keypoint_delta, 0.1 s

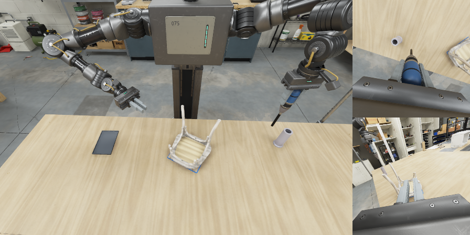R -158 494 508, 78 15 -60, -61 0 -79, 12. L 426 421 465, -1 100 1, -100 -1 -7, 35. Base. Camera 713, -1 74 67, 100 2 0

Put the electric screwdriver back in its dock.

R499500500 L554511496537501499467500499 B500500500
